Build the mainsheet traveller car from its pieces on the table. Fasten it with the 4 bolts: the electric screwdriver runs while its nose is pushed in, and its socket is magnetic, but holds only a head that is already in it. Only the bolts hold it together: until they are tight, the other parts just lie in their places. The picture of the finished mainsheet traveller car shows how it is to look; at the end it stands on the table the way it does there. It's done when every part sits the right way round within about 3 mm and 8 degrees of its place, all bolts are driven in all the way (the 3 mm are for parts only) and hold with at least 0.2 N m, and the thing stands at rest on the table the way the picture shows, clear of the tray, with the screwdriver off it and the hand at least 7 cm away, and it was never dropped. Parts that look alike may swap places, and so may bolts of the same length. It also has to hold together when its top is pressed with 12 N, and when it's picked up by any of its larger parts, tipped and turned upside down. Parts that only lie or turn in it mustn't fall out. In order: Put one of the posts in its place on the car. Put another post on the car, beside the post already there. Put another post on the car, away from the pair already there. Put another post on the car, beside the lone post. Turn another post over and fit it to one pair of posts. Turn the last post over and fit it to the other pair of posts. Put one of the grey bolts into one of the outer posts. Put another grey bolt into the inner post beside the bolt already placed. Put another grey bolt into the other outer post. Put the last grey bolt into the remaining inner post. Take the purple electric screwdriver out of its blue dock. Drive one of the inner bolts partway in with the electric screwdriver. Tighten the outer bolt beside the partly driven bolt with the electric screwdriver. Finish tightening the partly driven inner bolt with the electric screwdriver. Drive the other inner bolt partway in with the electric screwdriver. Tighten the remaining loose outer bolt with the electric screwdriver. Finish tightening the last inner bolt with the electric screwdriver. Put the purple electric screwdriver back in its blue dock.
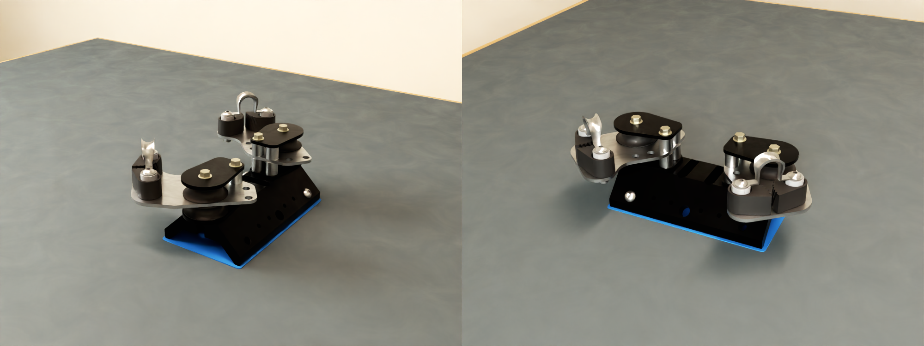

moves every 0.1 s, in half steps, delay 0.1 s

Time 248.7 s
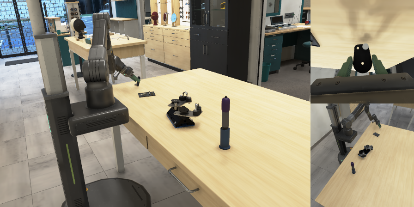C520 R457641753569567527453513587050e416527687

R502498499522510473500
R500498500522510473500
R502498499523510474500
R499500498520508477500
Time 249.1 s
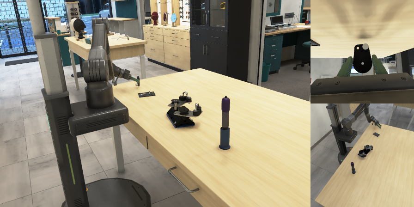C520 R458641753583547530462507592050e412536691

R500502497513506482500
R500504497510506487500
R502510496
R500512497
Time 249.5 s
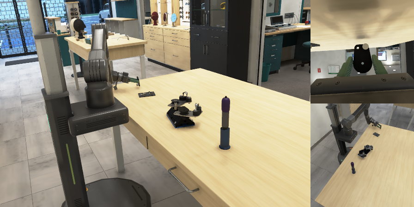C520 R457642753589533530467502594050e410543694

hold
R500500497
hold
hold
